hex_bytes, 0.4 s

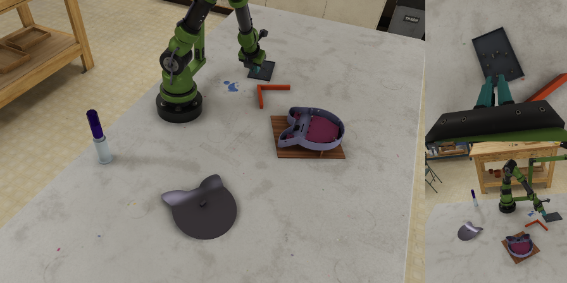R 183 766 1203, 23 87 44, 88 0 -47, 13. Camera 811, 1 70 71, 100 -1 0

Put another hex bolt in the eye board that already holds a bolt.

85180F9387FC8D97FEDC7
